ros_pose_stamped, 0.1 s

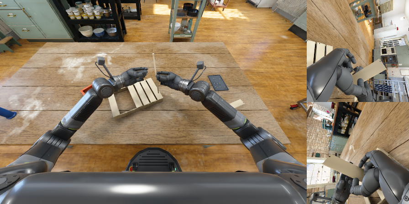R 490 -7 961, 7 99 12, 88 0 -48, 20, tips 17 23 107, 17 70 108, 6 45 63, -11 43 56, -22 42 51. L 502 24 979, 10 -98 14, -88 -2 47, 29, tips 16 -16 107, 16 -77 108, 6 -43 74, -10 -41 66, -22 -39 59. Base. Head 0 53. Camera 105 0 1321, 53 0 -85, 0 -100 0
right_pose: {position: {x: 0.4898, y: -0.0072, z: 0.9607}, orientation: {x: -0.580, y: -0.318, z: -0.404, w: 0.631}}
right_gripper: {position: 0.0197}
right_thumb: {thumb_x: 0.0167, thumb_y: 0.0226, thumb_z: 0.1067}
right_index: {index_x: 0.0173, index_y: 0.0696, index_z: 0.1080}
right_middle: {middle_x: 0.0061, middle_y: 0.0450, middle_z: 0.0629}
right_ring: {ring_x: -0.0106, ring_y: 0.0428, ring_z: 0.0561}
right_little: {little_x: -0.0222, little_y: 0.0416, little_z: 0.0509}
left_pose: {position: {x: 0.5017, y: 0.0245, z: 0.9794}, orientation: {x: 0.579, y: -0.307, z: 0.420, w: 0.628}}
left_gripper: {position: 0.0293}
left_thumb: {thumb_x: 0.0160, thumb_y: -0.0160, thumb_z: 0.1070}
left_index: {index_x: 0.0162, index_y: -0.0774, index_z: 0.1076}
left_middle: {middle_x: 0.0061, middle_y: -0.0433, middle_z: 0.0742}
left_ring: {ring_x: -0.0098, ring_y: -0.0405, ring_z: 0.0659}
left_little: {little_x: -0.0216, little_y: -0.0394, little_z: 0.0593}
base: {forward: 0.0000, left: 0.0000, turn_left: 0.000}
head: {pan: 0.001, tilt: 0.931}

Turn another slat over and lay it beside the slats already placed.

right_pose: {position: {x: 0.4918, y: 0.0083, z: 0.9581}, orientation: {x: -0.577, y: -0.308, z: -0.414, w: 0.633}}
right_gripper: {position: 0.0049}
right_thumb: {thumb_x: 0.0167, thumb_y: 0.0301, thumb_z: 0.1038}
right_index: {index_x: 0.0189, index_y: 0.0597, index_z: 0.1040}
right_middle: {middle_x: 0.0061, middle_y: 0.0450, middle_z: 0.0632}
right_ring: {ring_x: -0.0108, ring_y: 0.0430, ring_z: 0.0559}
right_little: {little_x: -0.0216, little_y: 0.0417, little_z: 0.0515}
left_pose: {position: {x: 0.5022, y: 0.0214, z: 0.9792}, orientation: {x: 0.579, y: -0.307, z: 0.420, w: 0.627}}
left_gripper: {position: 0.0291}
left_thumb: {thumb_x: 0.0158, thumb_y: -0.0167, thumb_z: 0.1069}
left_index: {index_x: 0.0163, index_y: -0.0775, index_z: 0.1076}
left_middle: {middle_x: 0.0061, middle_y: -0.0431, middle_z: 0.0742}
left_ring: {ring_x: -0.0098, ring_y: -0.0405, ring_z: 0.0658}
left_little: {little_x: -0.0216, little_y: -0.0394, little_z: 0.0594}
